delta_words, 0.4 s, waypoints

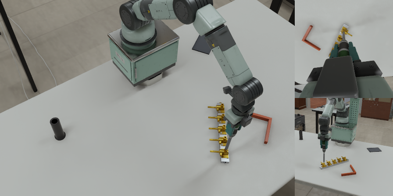R 316 1068 685, 0 100 0, -82 0 -57, 32. Camera 1276, 0 79 61, 100 0 0

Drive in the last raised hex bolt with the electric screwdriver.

R up 12 close 10
